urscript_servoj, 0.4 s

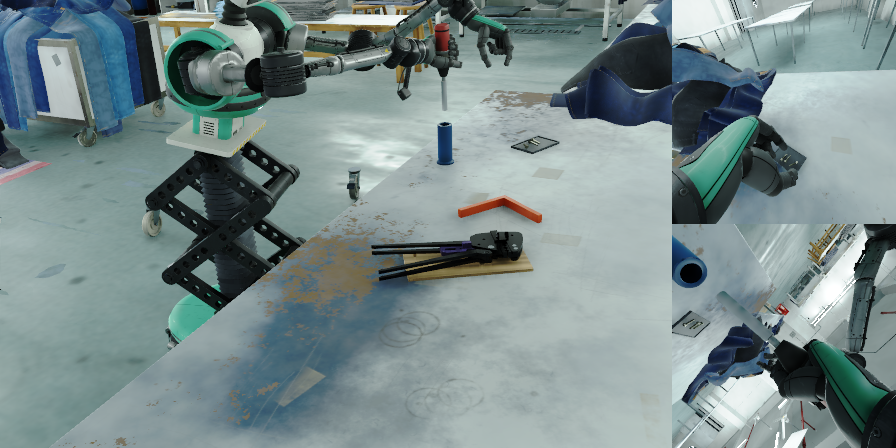R joints 108 32 -97 92 50 -8 -49, 677 67 284, 95 29 -9, -30 94 -17, 0, tips 36 64 103, 20 35 74, 5 33 74, -9 29 71, -21 27 70. L joints 81 20 -30 66 37 -79 46, 748 161 246, 14 -41 -90, -95 -30 -1, 19, tips 15 -23 124, 15 -71 126, 6 -43 74, -10 -40 66, -22 -39 60. Torso joints 178. Base. Camera 878 -1787 720, -27 86 -43, 96 26 -9
servoj([1.8932, 0.5615, -1.7008, 1.6103, 0.8755, -0.1353, -0.8537]) # right
rq_move(255) # right
set_thumb([0.036, 0.064, 0.103]) # right
set_index([0.020, 0.035, 0.074]) # right
set_middle([0.005, 0.033, 0.074]) # right
set_ring([-0.009, 0.029, 0.071]) # right
set_little([-0.021, 0.027, 0.070]) # right
servoj([1.4181, 0.3410, -0.5270, 1.1466, 0.6495, -1.3721, 0.7958]) # left
rq_move(205) # left
set_thumb([0.015, -0.023, 0.124]) # left
set_index([0.015, -0.071, 0.126]) # left
set_middle([0.006, -0.043, 0.074]) # left
set_ring([-0.010, -0.040, 0.066]) # left
set_little([-0.022, -0.039, 0.060]) # left
set_torso([0.178])
set_base([0.000, 0.000, 0.0000])

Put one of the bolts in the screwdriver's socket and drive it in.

servoj([1.9074, 0.5562, -1.7163, 1.6061, 0.8916, -0.1326, -0.8518]) # right
set_thumb([0.033, 0.075, 0.096]) # right
set_index([0.020, 0.044, 0.052]) # right
set_middle([0.004, 0.041, 0.051]) # right
set_ring([-0.010, 0.040, 0.047]) # right
set_little([-0.023, 0.040, 0.045]) # right
servoj([1.4195, 0.3394, -0.5271, 1.1383, 0.6503, -1.3683, 0.7922]) # left
set_thumb([0.016, -0.024, 0.124]) # left
set_index([0.015, -0.070, 0.125]) # left
set_ring([-0.010, -0.040, 0.065]) # left
set_base([0.018, 0.011, -0.0320])
